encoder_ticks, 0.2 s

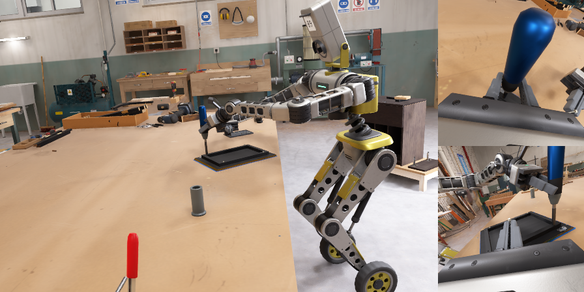R joints 48 47 -55 68 -23 70 -99, 517 -167 102, 9 100 0, 100 -9 0, 2. L joints 80 11 -80 62 -100 35 -3, 656 -82 141, 53 -66 -53, -78 -63 0, 34. Torso joints 294. Base. Camera 937 1622 521, -19 -95 -26, -97 22 -8
2598,2580,1421,2823,1784,2848,925,2,2961,2175,1143,2749,910,2442,2013,34,294,0,0,2048

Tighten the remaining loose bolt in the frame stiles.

2598,2582,1421,2826,1784,2846,925,5,2970,2176,1146,2750,912,2452,2014,24,294,0,0,2048
